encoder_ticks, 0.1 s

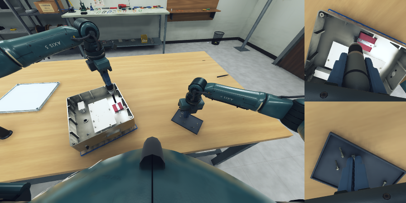R joints 66 42 -85 96 -109 81 48, 460 -190 15, 0 0 -100, 12 -99 0, 2. L joints 93 40 -87 85 -89 94 -5, 527 215 200, 2 -1 -100, -76 -65 -1, 29. Torso joints 356. Base. Head 0 48. Camera 107 0 522, 67 0 -74, 0 -100 0
2804,2523,1081,3141,812,2972,2598,2,3102,2506,1055,3016,1039,3115,1994,29,356,0,0,2048,2048,2595

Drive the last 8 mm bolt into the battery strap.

2804,2523,1081,3140,812,2971,2597,0,3097,2506,1054,3016,1039,3111,1993,16,355,0,0,2048,2049,2595
